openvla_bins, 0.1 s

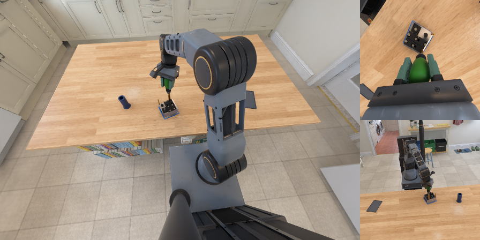R -65 -185 632, -12 67 74, -91 -37 19, 34. Base. Camera 653, 0 -47 -88

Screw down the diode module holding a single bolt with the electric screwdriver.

125 128 125 128 128 128 0 128 128 128
